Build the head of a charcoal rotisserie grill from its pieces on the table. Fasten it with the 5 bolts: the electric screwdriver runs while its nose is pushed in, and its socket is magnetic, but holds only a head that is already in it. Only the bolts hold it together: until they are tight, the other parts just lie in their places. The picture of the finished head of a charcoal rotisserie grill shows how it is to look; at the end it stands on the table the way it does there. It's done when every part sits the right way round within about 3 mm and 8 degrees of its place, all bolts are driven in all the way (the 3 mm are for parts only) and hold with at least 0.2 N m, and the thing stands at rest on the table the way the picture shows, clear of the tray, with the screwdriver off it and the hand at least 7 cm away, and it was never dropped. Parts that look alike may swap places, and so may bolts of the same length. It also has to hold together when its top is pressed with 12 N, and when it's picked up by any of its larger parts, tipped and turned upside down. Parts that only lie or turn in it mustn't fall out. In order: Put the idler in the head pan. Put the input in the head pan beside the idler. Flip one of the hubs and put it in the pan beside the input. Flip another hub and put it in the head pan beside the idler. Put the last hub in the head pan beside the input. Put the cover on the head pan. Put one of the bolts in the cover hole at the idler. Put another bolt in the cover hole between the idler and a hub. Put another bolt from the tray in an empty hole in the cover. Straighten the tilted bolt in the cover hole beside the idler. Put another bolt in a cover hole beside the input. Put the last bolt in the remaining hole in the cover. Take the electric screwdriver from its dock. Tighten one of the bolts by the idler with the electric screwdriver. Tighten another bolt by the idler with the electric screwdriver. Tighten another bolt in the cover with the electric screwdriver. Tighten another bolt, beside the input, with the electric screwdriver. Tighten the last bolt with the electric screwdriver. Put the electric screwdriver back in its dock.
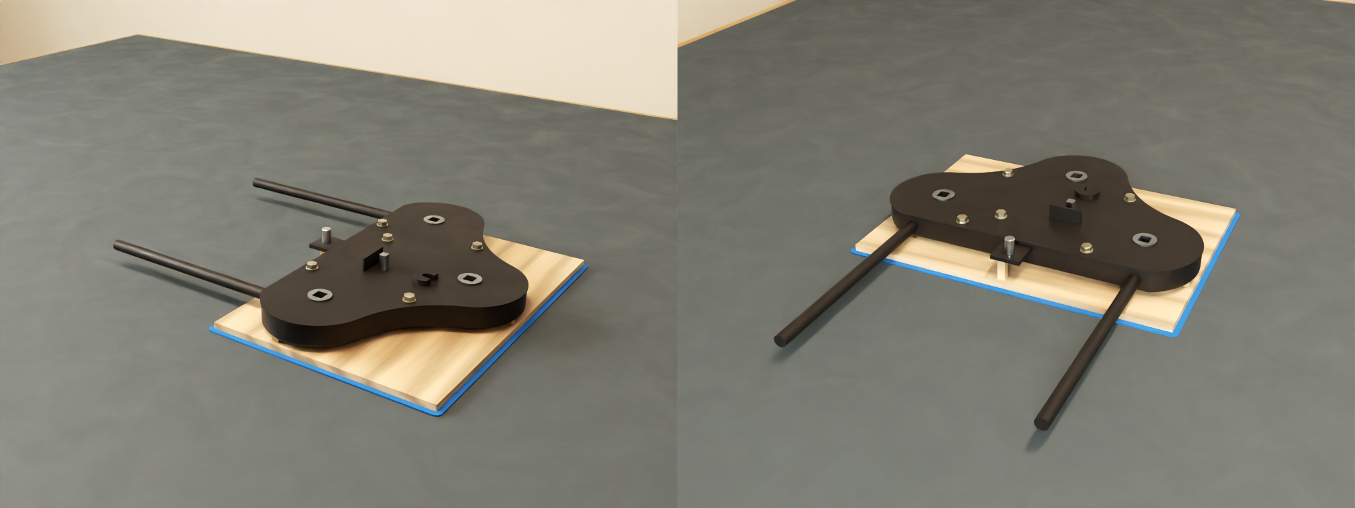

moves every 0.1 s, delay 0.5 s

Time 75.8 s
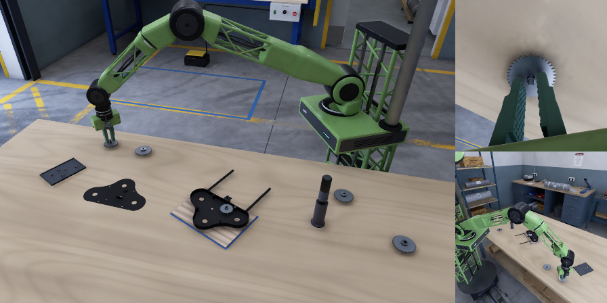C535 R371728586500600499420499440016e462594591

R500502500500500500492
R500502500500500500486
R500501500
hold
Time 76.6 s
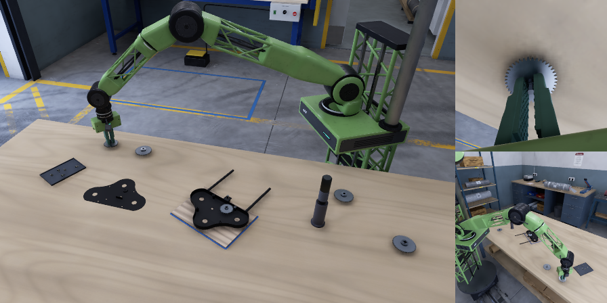C535 R370729586500600499420499440009e462595591

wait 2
R501500500
R501498500
R500494500
R500489499
R500483499
R500479500
R500477501
R500477501
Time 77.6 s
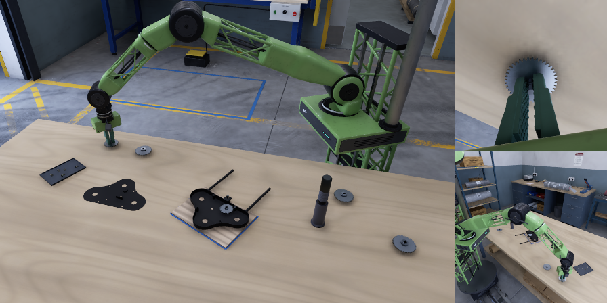C535 R371728586500600499420499440009e462595591

R500481500
R500489500
R500495500
hold
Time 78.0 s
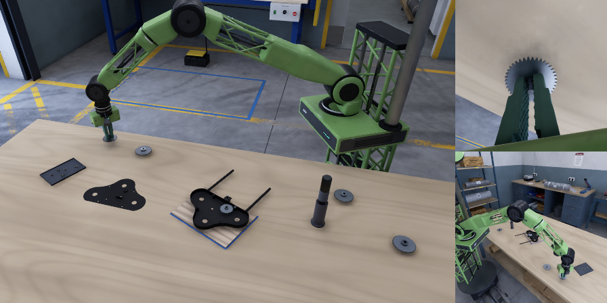C535 R371721586499600499420499440009e464591591

hold
hold
hold
hold
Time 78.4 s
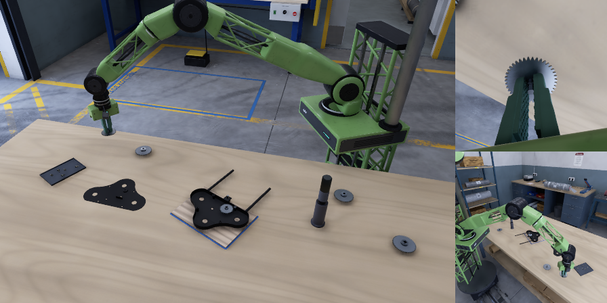C535 R371714586500600499420499440009e466586591

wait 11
B498501500
B493504502
B485509505
B476514508
B468519510
B461523511
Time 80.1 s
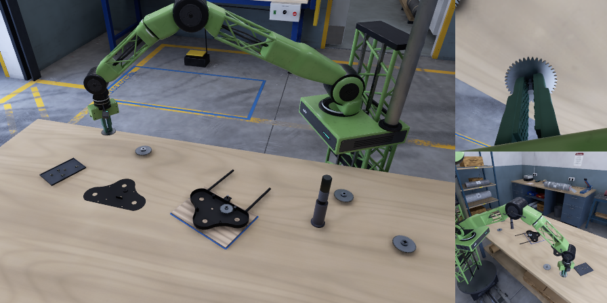C535 R371714586500600499420499440009e467586591

B455527513
B451531515
B447533516
B445535517
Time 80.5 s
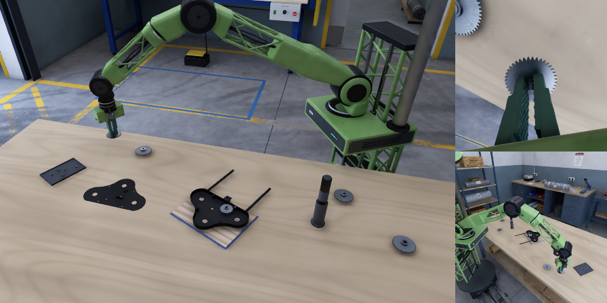C535 R382714577500600499421499438009e478586585

B445537517
B446538517
B447538517
B449536516
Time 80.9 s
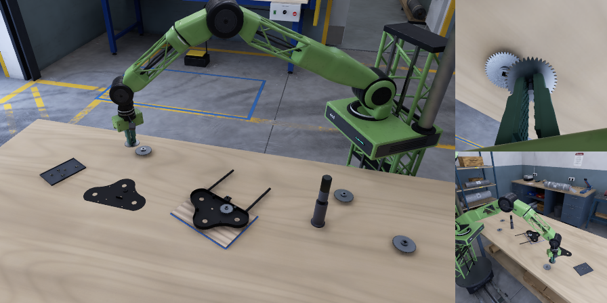C535 R404714561500600499424499435009e496586575

B454534515
B459532513
B465528512
B471523510
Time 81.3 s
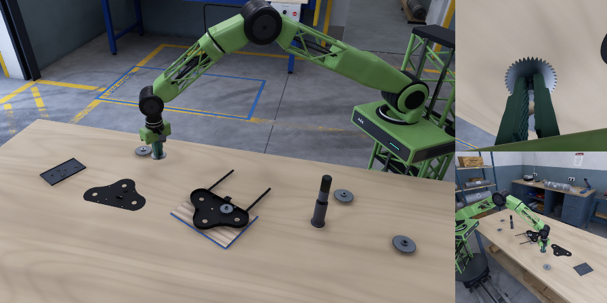C535 R435714540500600499427499431009e525586558

B478517507
B486512504
B494506502
hold
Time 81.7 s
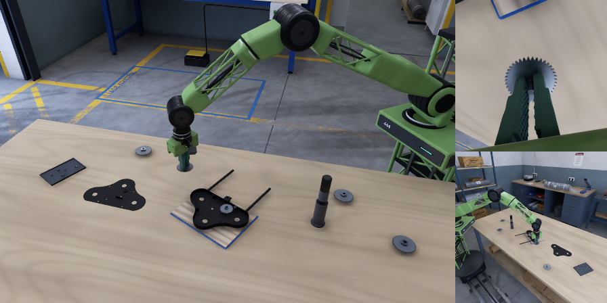C535 R464713520500600499431499428009e557586541

hold
hold
hold
hold
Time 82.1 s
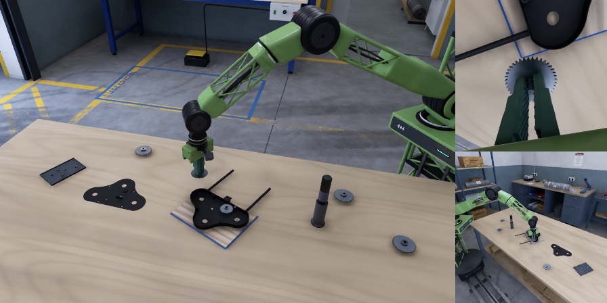C535 R473713514500600499432499427009e566586536

hold
hold
hold
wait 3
R501500500
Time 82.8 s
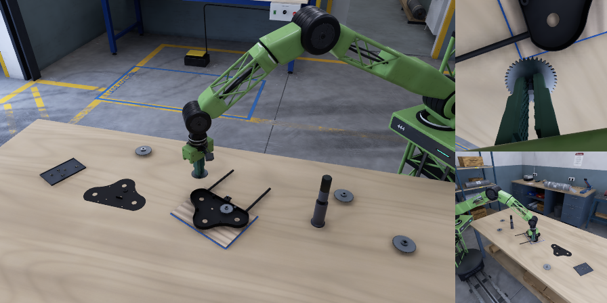C535 R473714514500600499432499427009e566586536

R504500498
R509500495500499500500
R519501491500498500500
R527501487500497500500
R534502484500496500500
R539502482500496500500
R542501480500496499500
R542502480500496499500
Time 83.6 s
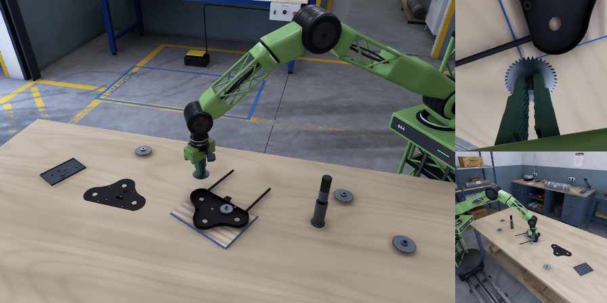C535 R475714513500600499432499427009e567584535

R540504481500496499500
R536505483500496499500
R528506486500497499500
R520507490500498500500
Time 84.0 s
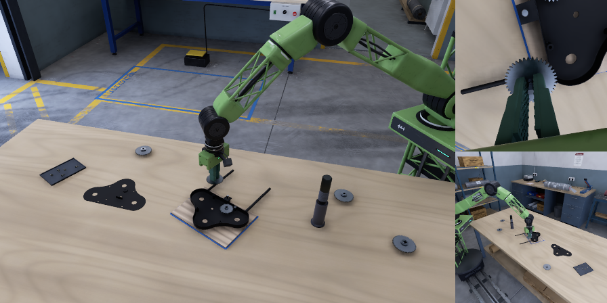C535 R489715506499600499436499423009e573576530

R511506494500498500500
R505504498
R501503499
hold
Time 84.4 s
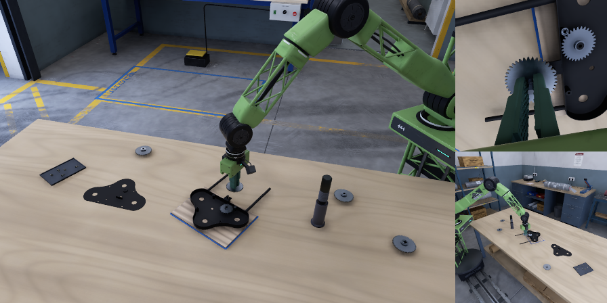C535 R507716497500600499441499419009e580568524

hold
hold
hold
hold
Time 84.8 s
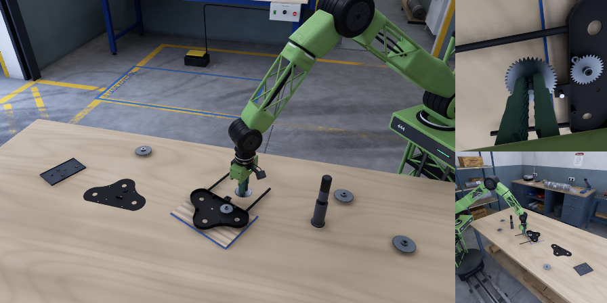C535 R512719494500600499443500418009e582567521

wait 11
R500502500
R499506500
R498511500
R498514500
R497511499
R497506499
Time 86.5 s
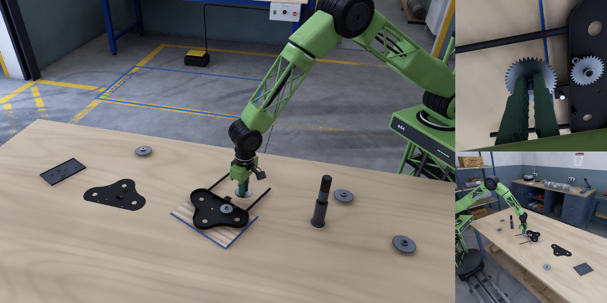C535 R512720494500600499443500418009e582568521

R497503500
R496502500
R496500500
R497499500
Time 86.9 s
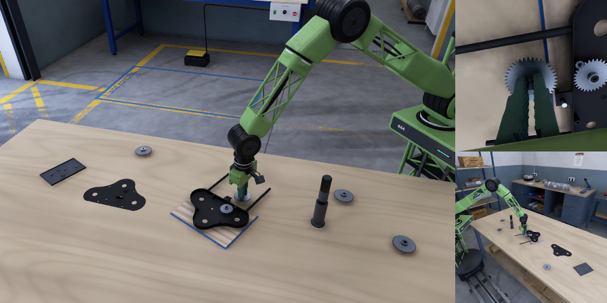C535 R511725494500600499443500418009e579572520

hold
hold
hold
hold
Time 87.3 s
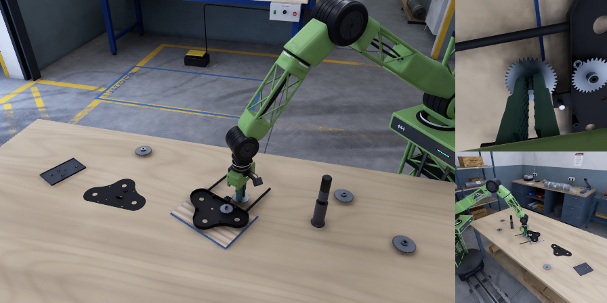C535 R510726494500600499443500418009e578573520

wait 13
R501500500
R503500500
R503500500500505500500
R501500500500510500500
R499500500500510500500
R498500500500508500500
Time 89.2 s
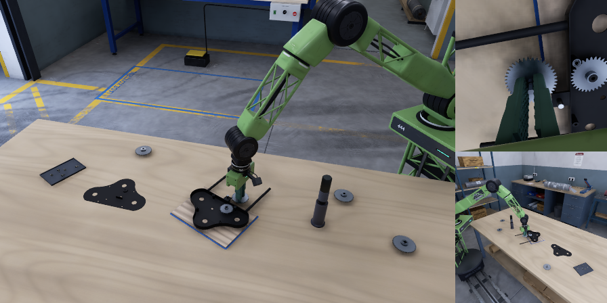C535 R510726494501600499443500418009e578573520

R497500500500505500500
R497500500
hold
hold
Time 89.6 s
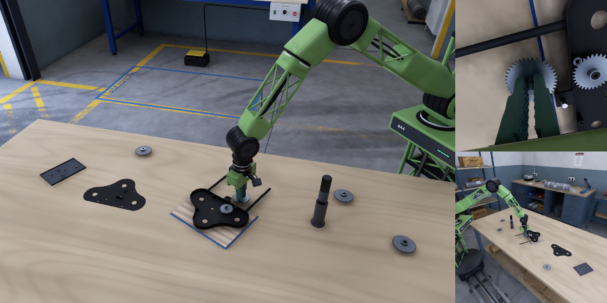C535 R510726494500600499436500423009e579573520

hold
hold
hold
hold
hold
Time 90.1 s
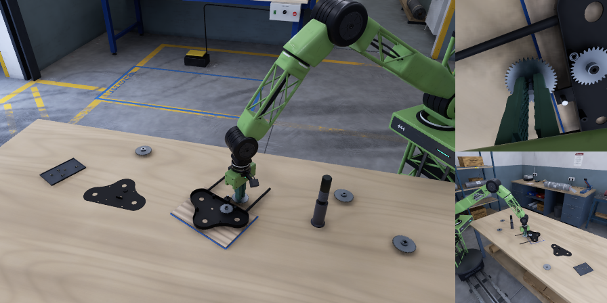C535 R510726494501600499431500427009e578573520

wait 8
R501500500
R503499500
R503495500
R502491500
R500486500500497500500
R497482499500493500500
R490486496501483500500
R483493493501472501500
R478499491501465502500
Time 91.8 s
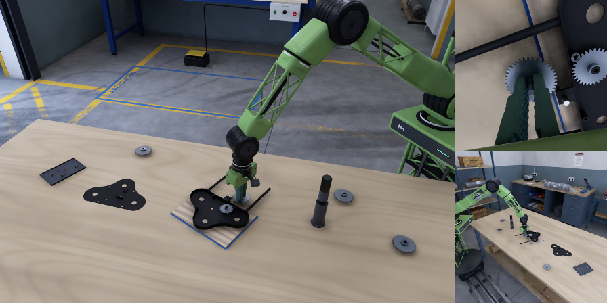C535 R511725494500600499431499427009e579572520

R475498492500462503500
R475499491500461504500
R477500491500462504500
R478500491499464504500
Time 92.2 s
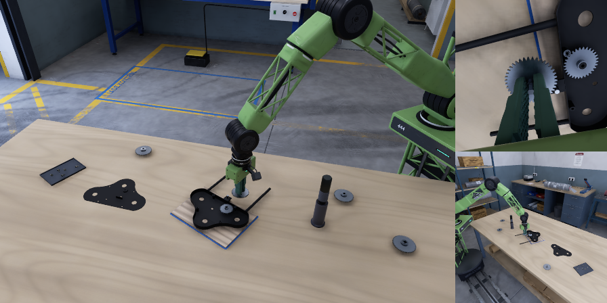C535 R509718493500600500442500419009e581569520

R478500492499465504500
R480500492498467504500
R482501491497468504500
R484503492497469504500
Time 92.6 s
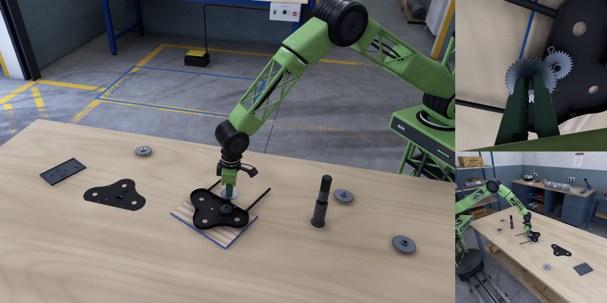C535 R498718489496600499495499400009e578574519

R489507494497470503500
R493509496497474503500
R497509499497482502500
R500506499498489501500
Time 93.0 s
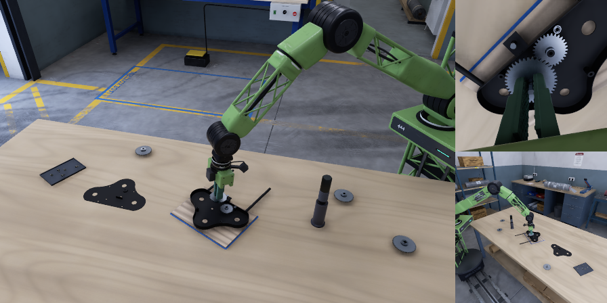C535 R489718485492600495547499412009e575578519

hold
hold
R500500500500500500500
hold
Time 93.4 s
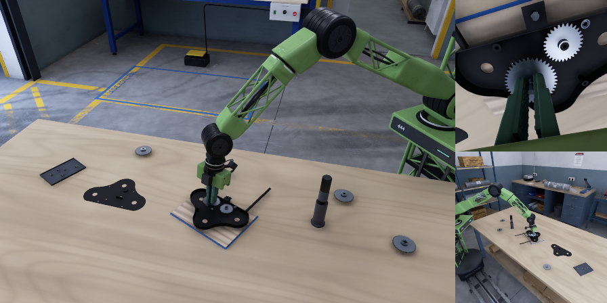C535 R483721482491599487580499441009e572583521

hold
hold
hold
hold
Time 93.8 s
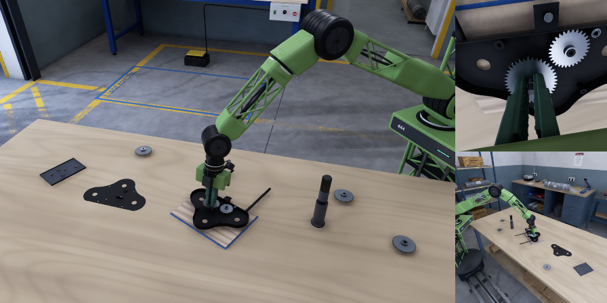C535 R483722482491598484586499449009e571584521

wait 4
R500501501
R500504501
R500507500
R500508499
R500506500
R500504500
R501503500
